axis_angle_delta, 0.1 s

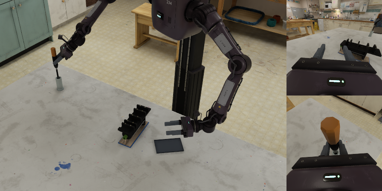R 597 -484 213, 69 -32 -65, -42 -91 0, 28. L 416 369 168, 81 -58 -8, -58 -81 -6, 60. Base. Camera 1302 1258 1332, -50 -62 -61, -78 62 1

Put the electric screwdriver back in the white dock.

right position: -0.2 0.1 -2.4; rotation: -0.94 -0.17 0.31 0.1; gripper: 0.0
left position: 0.0 0.0 0.0; rotation: -0.96 -0.21 -0.21 0.1
base: 0.0 0.0 0.0
